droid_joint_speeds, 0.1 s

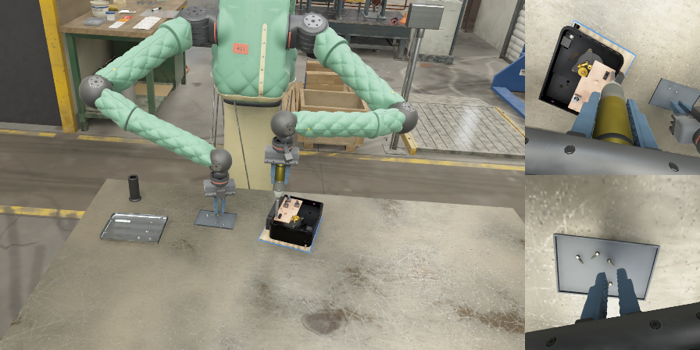R joints 73 35 -107 109 -113 71 -114, 638 -69 46, 0 0 -100, -25 97 0, 14. L joints 62 42 -70 112 70 -97 65, 700 145 231, 0 0 -100, -1 -100 0, 34. Torso joints 795. Base. Camera 2036 102 1041, -86 -1 -51, -4 100 5

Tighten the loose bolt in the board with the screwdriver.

[0.08, -0.07, -0.19, -0.06, 0.01, -0.16, -0.98, 0.87, -0.03, 0.00, -0.02, -0.02, -0.04, 0.04, -0.01, 0.99, 0.033, 0.000, 0.000, 0.00]
